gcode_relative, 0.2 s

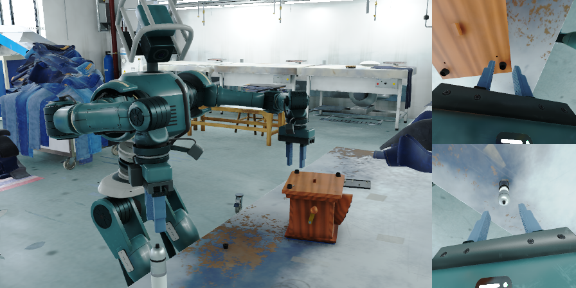R 448 -584 273, 0 0 -100, 76 -65 0, 56. L 489 143 201, 0 0 -100, -98 18 0, 35. Base. Camera 946 -1248 623, -46 85 -24, 88 47 -2

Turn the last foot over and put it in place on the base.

T2 G91 G1 X-9.1 Y-24.7 Z14.4 A-0.1 B-0.1 C-1.9 S36.0
